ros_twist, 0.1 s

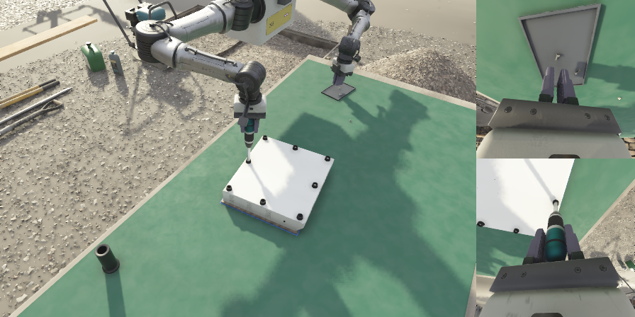R 313 -557 220, 0 -1 -100, -84 -54 0, 31. L 353 137 47, -4 -8 -100, 87 -49 1, 10. Base. Camera 754 -1237 878, -41 58 -70, 82 58 -1

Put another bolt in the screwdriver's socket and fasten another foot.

right_twist: {linear: {x: 0.000, y: 0.000, z: 0.000}, angular: {x: 0.00, y: 0.00, z: 0.00}}
right_gripper: {position: 0.000}
left_twist: {linear: {x: 0.000, y: 0.000, z: 0.000}, angular: {x: 0.00, y: 0.00, z: 0.00}}
left_gripper: {position: 0.010}
cmd_vel: {linear: {x: 0.000, y: 0.000}, angular: {z: 0.00}}
